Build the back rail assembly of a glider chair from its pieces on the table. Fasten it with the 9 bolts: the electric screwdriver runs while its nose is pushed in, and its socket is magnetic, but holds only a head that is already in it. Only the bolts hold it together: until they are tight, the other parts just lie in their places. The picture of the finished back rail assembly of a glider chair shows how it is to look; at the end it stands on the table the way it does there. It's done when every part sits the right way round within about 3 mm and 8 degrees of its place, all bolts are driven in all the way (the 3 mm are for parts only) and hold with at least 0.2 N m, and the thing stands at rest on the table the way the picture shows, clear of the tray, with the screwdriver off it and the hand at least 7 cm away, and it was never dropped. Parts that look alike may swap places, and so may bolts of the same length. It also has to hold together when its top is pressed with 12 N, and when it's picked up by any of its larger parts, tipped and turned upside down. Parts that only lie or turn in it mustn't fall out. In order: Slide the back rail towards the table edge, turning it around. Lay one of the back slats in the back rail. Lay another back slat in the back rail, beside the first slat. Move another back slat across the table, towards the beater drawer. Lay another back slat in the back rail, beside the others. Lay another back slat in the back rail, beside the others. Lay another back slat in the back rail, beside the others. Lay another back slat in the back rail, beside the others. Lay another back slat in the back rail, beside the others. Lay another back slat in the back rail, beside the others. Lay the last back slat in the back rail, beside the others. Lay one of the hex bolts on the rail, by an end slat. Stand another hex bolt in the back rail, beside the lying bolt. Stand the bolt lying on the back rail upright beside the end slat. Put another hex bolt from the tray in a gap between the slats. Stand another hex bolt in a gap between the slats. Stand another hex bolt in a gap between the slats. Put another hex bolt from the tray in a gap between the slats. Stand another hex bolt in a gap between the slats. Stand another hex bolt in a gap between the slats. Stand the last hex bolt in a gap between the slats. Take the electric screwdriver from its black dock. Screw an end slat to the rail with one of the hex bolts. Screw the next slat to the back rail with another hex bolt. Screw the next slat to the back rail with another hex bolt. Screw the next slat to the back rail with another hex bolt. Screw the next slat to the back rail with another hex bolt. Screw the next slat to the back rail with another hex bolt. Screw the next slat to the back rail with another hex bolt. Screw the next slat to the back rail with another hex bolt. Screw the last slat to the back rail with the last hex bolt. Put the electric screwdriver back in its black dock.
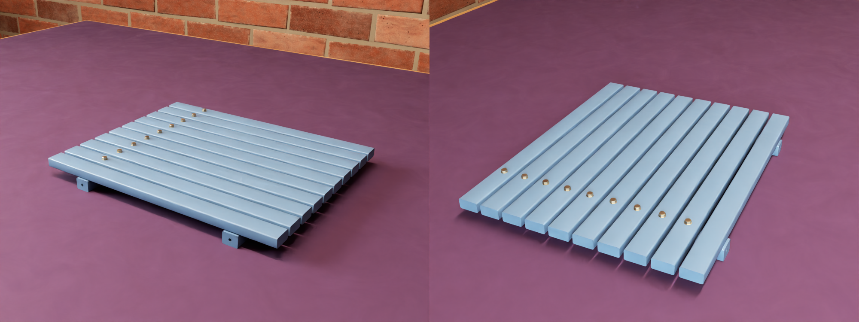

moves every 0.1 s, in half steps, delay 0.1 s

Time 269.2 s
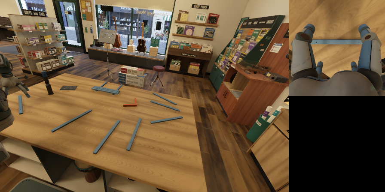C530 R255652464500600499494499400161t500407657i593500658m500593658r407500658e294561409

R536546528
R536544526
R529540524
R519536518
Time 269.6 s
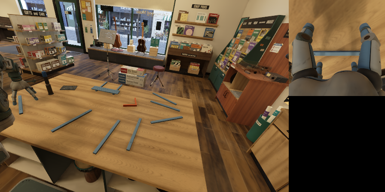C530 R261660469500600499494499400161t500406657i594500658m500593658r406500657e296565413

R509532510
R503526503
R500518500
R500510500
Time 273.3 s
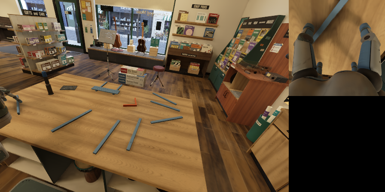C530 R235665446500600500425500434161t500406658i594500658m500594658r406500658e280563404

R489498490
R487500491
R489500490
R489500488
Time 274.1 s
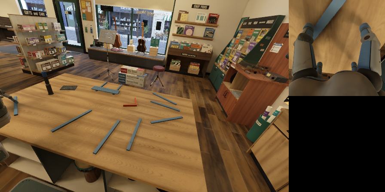C530 R231665442500600500425500434161t500406658i594500658m500594658r406500658e278563402

R502470500500498502500t500506500i494500500m500494500r506500500
R505472505500490502500t500512500i488500500m500488500r512500500
R510482506500480500500i489500500m500489500r511500500
R511486510500474498500t500510499i490500499m500490499r511500499
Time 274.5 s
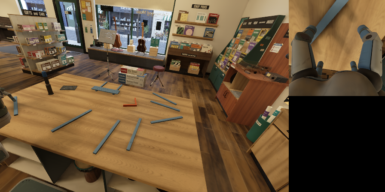C530 R231659443500600500430500428148t500417658i584500658m500584658r416500658e280560401

R511488510500472500500t500510499i490500499m500490499r511500499
R511486512500474500500t500511500i489500500m500489500r511500500
R513486511500474500500t500512500i488500500m500488500r512500500
R513488511500474500500t500512500i488500500m500488500r512500500
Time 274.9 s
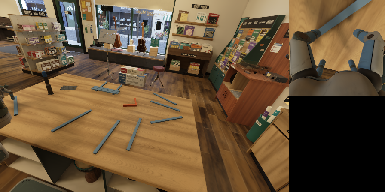C530 R234656445500600500446500416122t500430658i571500658m500571658r429500658e282559401

R511488510500474500500t500511500i488500500m500488500r512500500
R508488508500474500500t500512500i488500500m500488500r512500500
R506490507500474500500t500512500i488500500m500488500r512500500
R508492506500476500500t500512500i488500500m500488500r512500500
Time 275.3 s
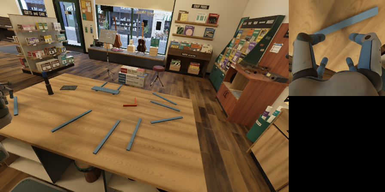C530 R235654447500600500462500408096t500444658i559500658m500558658r442500658e283558402

R508492506500476500500t500512500i488500500m500488500r512500500
R505494505500474500500t500512500i488500500m500488500r512500500
R503496503500474500500t500512500i488500500m500488500r512500500
R502496501500474500500t500506500i487500500m500488500r512500500
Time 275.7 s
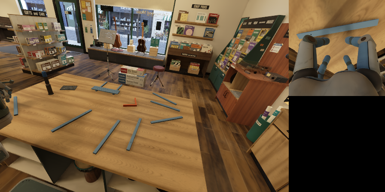C530 R237653448500600500480500402066t500459658i544500658m500544658r456500658e285558402

R502496501500476500500t500506500i494500500m500494500r505500500
R502498501500484500500i494500500m500494500r505500500
Rt500503499i496500499m500496499r504500499
Rt500507498i489500497m500489497r511500497
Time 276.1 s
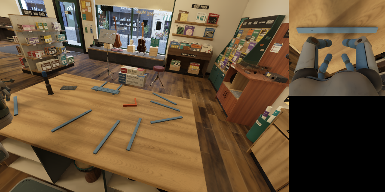C530 R237652448500600500494500400049t500467658i535500658m500535658r465500658e285558402

Rt500501500i499500500m500498500r502500500
Rt500499501m500501501
hold
hold
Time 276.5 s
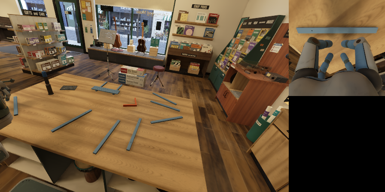C530 R237652448500600500494500400044t500468657i532500657m500531657r469500657e285558402

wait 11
R507506504
R515516511
R526528522
R534538528
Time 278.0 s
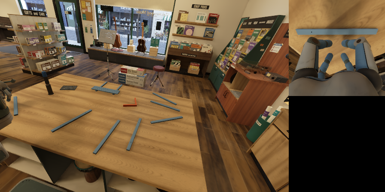C530 R239654449500600500494500400045t500468658i533500657m500532658r468500657e286558403

R534542528
R527540526
R517536516
R506530507
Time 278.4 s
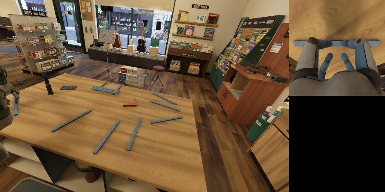C530 R246663455500600500494500400045t500468658i533500657m500532658r468500657e288564408

R502520500
R501514498
hold
R500502500
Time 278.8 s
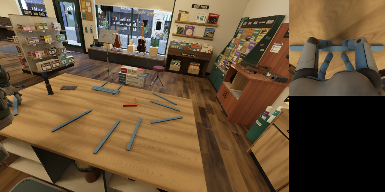C530 R246667456500600500494500400045t500468658i533500657m500532658r468500657e287565409

hold
Rt500511500i489500500m500489500r510500500
Rt500513500i488500500m500488500r512500500
Rt500513500i488500500m500487500r512500500
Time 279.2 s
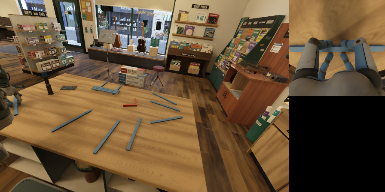C530 R246667456500600500494500400030t500476658i525500658m500525658r475500658e287566409

Rt500502499m500494499r506500499
Rt500504497i494500497m500493496r506500497
Rt500509496i490500495m500488494r510500495
Rt500509497i489500495m500489495r511500495
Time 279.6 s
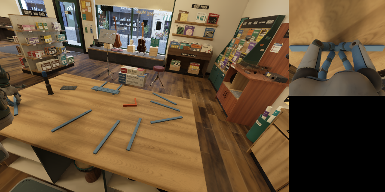C530 R246667456500600500494500400022t500480657i520500657m500520657r480500657e287565409

Rt500510497i488500495m500488495r512500495
Rt500510496i487500494m500486494r513500494
Rt500511495i486500493m500485493r514500493
Rt500512495i485500493m500484493r515500493
Rt500513494i483500492m500483492r517500492
Ri482500491m500482491r518500491
Rt500514493i481500490m500481490r519500490
Rt500515493i480500490m500479490r520500490
Ri479500489m500478489r521500489
Rt500517492i478500488m500477488r522500488
Rt500517491i477500487m500476487r523500487
Rt500518491i475500486m500475486r525500486
Rt500519490i474500485m500474485r526500485
Ri473500484m500473484r527500484
Rt500520489i472500483m500472483
Rt500521489i471500483m500471483r529500483
Rt500522488i470500482m500470481r530500482
Ri469500481m500469481r531500481
Rm500469480
hold
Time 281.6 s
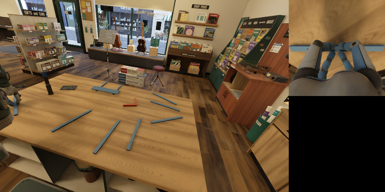C530 R246667456500600500494500400021t500480658i520500658m500520658r480500657e287565409

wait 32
R500502500
R500492500
R500478500
R500458500
R502446500500502500500
R509444496500512500500
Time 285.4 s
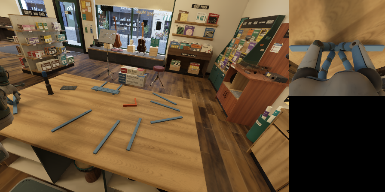C530 R246661456500600500494500400021t500480658i520500658m500520658r480500657e289561407

R519452487500524500500e524472481
R535466477500540500500
R550478469500552498500
R558486467500560498500
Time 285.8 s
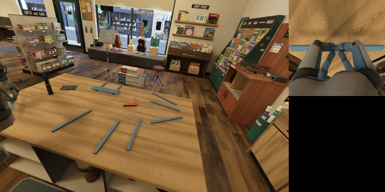C530 R252652452500600501472500404021t500480658i520500658m500520658r480500657e296554402

R558490467498564500500
R557492465498564500500
R559492462498564500500
R557490463500564500500
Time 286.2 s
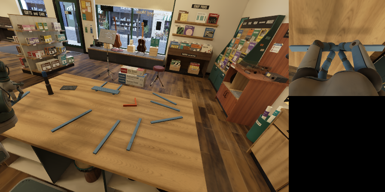C530 R262650446500600501435500424021t500480658i520500658m500520658r480500657e303548398

R557488463500564498500
R557490463498564499500
R557492463498564500500
R559492464498566500500
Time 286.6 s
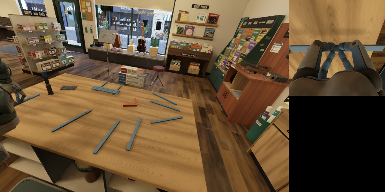C530 R276648437500600501405500468021t500480658i520500657m500520658r480500657e314540389

R560492462498564500500
R557492463498564500500
R557490465498564499500
R558490467500564498500
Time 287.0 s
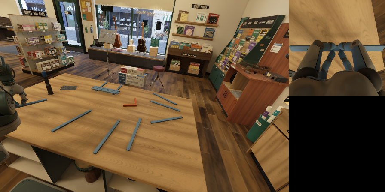C530 R287647430499600501400499510021t500480658i520500657m500520658r480500657e321536384

R558492467500564500500
R560492466498564500500
R557492465498564500500
R555492465498562499500
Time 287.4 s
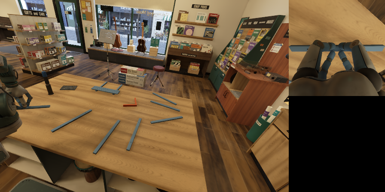C530 R301645421500600501420499560021t500480658i520500657m500520658r480500657e332532374

R550492469500556498500
R538494478500542500500
R523496486498526500500
R511496493498512500500
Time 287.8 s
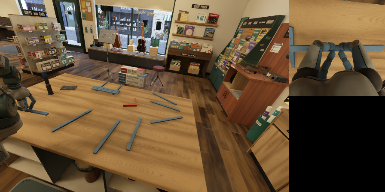C530 R311643416500600501447499585021t500480658i520500657m500520658r480500657e337530368

R504498499
hold
R500500500
hold
